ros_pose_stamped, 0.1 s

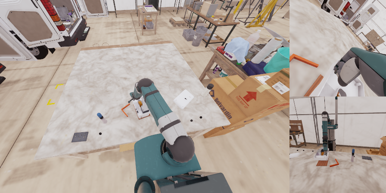R 675 189 159, 5 1 -100, 96 27 5, 0, tips 21 44 80, 17 50 125, 6 44 74. Base. Camera 13 159 1083, 59 -10 -80, -17 -99 0
pose: {position: {x: 0.6752, y: 0.1889, z: 0.1585}, orientation: {x: 0.602, y: 0.798, z: 0.021, w: 0.016}}
gripper: {position: 0.0000}
thumb: {thumb_x: 0.0211, thumb_y: 0.0442, thumb_z: 0.0803}
index: {index_x: 0.0168, index_y: 0.0500, index_z: 0.1251}
middle: {middle_x: 0.0063, middle_y: 0.0438, middle_z: 0.0744}
base: {forward: 0.0000, left: 0.0000, turn_left: 0.000}

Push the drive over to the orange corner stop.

pose: {position: {x: 0.6644, y: 0.2030, z: 0.1584}, orientation: {x: 0.592, y: 0.806, z: 0.021, w: 0.016}}
thumb: {thumb_x: 0.0211, thumb_y: 0.0443, thumb_z: 0.0802}
index: {index_x: 0.0168, index_y: 0.0490, index_z: 0.1251}
middle: {middle_x: 0.0064, middle_y: 0.0438, middle_z: 0.0743}
